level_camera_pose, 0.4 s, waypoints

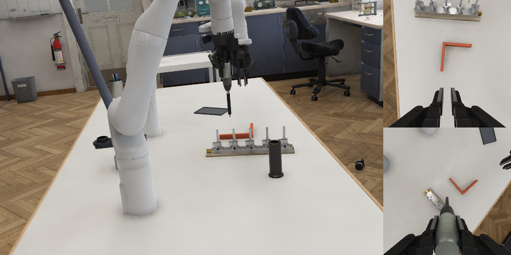R 89 320 1572, 2 98 18, 75 -14 65, 32. L 169 425 1846, -1 98 -22, -100 0 6, 14. Camera 623, -3 31 95, 100 10 0
R522580643502598518575486565032 L542606712499598478400500506014

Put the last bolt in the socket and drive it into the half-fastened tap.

R508585641501600502574498567022 L537603720499598482400500506014
